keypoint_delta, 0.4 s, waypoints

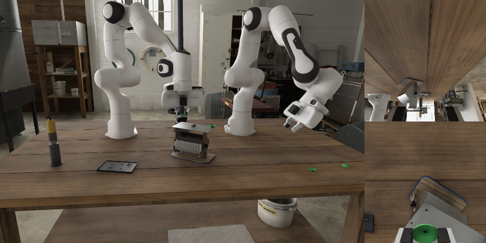R 2 278 1173, 0 100 0, 100 0 9, 29. L 469 305 1035, -60 80 -5, 9 1 -100, 44. Camera 473, 0 27 96, 100 -1 0

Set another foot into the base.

R499500500531500502474500497 L584520482566535500564535509
